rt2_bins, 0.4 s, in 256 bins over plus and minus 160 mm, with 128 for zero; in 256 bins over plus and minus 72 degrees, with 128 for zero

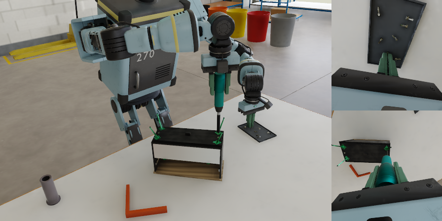R 563 -65 323, 1 0 -100, 58 82 0, 36. L 463 250 15, 0 0 -100, -24 -97 0, 2. Base. Camera 1143 -685 716, -72 50 -48, 60 80 -7

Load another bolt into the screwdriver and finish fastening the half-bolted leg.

0 123 129 128 128 128 128 255 128 128 128 128 128 128 255 128 128 128
